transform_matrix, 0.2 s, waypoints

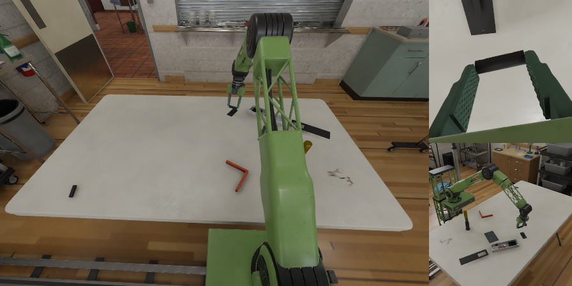R 957 100 90, -23 10 -97, -40 -92 0, 57. Base. Head 2 48. Camera 19 197 747, 67 2 -74, 3 -100 0
matrix: 0.887 -0.401 -0.230 0.957 -0.389 -0.916 0.097 0.100 -0.249 0.003 -0.968 0.090; gripper: 0.057
base: 0.000 0.000 0.000
head: 0.033 0.836

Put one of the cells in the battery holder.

matrix: 0.887 -0.400 -0.229 0.957 -0.389 -0.916 0.094 0.100 -0.248 0.005 -0.969 0.091; gripper: 0.052
base: 0.000 0.015 -0.091
